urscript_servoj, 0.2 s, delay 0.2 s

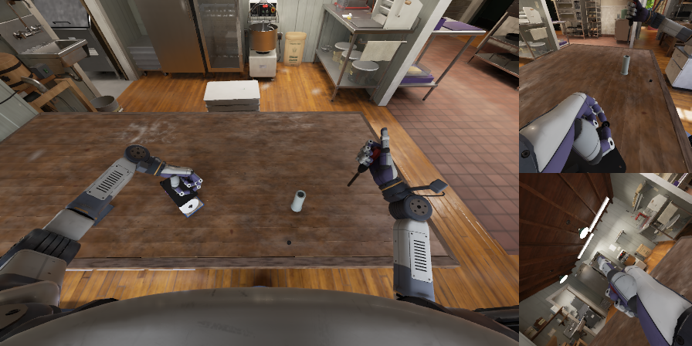R joints -8 17 22 112 110 -37 13, 513 -293 333, 44 87 21, 87 -48 15, 0, tips 68 94 80, 22 40 75, 5 33 61, -12 30 58, -27 40 69. L joints 32 47 -35 77 105 -82 -37, 478 258 120, -48 -32 -81, -55 83 0, 3, tips 17 -34 106, 18 -60 107, 6 -44 69, -10 -41 61, -21 -40 55. Torso joints 754. Base. Head 0 52. Camera 126 0 698, 61 0 -79, 0 -100 0
servoj([-0.1456, 0.3054, 0.3806, 1.9590, 1.9118, -0.6398, 0.2207]) # right
rq_move(255) # right
set_thumb([0.068, 0.094, 0.080]) # right
set_index([0.022, 0.040, 0.075]) # right
set_middle([0.005, 0.033, 0.061]) # right
set_ring([-0.012, 0.030, 0.058]) # right
set_little([-0.027, 0.040, 0.069]) # right
servoj([0.5558, 0.8256, -0.6066, 1.3440, 1.8271, -1.4282, -0.6498]) # left
rq_move(248) # left
set_thumb([0.017, -0.034, 0.106]) # left
set_index([0.018, -0.060, 0.107]) # left
set_middle([0.006, -0.044, 0.069]) # left
set_ring([-0.010, -0.041, 0.061]) # left
set_little([-0.021, -0.040, 0.055]) # left
set_torso([0.754])
set_base([0.000, 0.000, 0.0000])
set_head([-0.0010, 0.9091])

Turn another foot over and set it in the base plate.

servoj([-0.1464, 0.3086, 0.3803, 1.9602, 1.9097, -0.6394, 0.2226]) # right
set_thumb([0.065, 0.096, 0.080]) # right
set_index([0.022, 0.041, 0.072]) # right
set_middle([0.005, 0.035, 0.057]) # right
set_ring([-0.012, 0.032, 0.055]) # right
set_little([-0.028, 0.041, 0.069]) # right
servoj([0.6013, 0.7552, -0.6312, 1.1940, 1.8381, -1.4945, -0.7015]) # left
rq_move(253) # left
set_thumb([0.018, -0.035, 0.106]) # left
set_index([0.018, -0.058, 0.106]) # left
set_head([-0.0022, 0.9082])
